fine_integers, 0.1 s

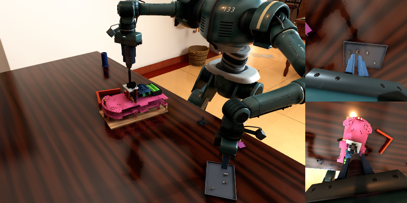R 500 -142 259, 0 0 -100, 34 -94 0, 31. L 480 390 50, -1 0 -100, 86 51 -1, 9. Base. Camera 1024 696 634, -53 -68 -51, -79 62 0
49973,-14193,25926,-30902,-5475,-81,3139,48013,39032,5022,-15515,-27239,50,929,0,0,0

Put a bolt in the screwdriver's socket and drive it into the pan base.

49928,-14141,25820,-30907,-5471,-84,24,48001,39031,5034,-15517,-27242,49,964,0,-1,0
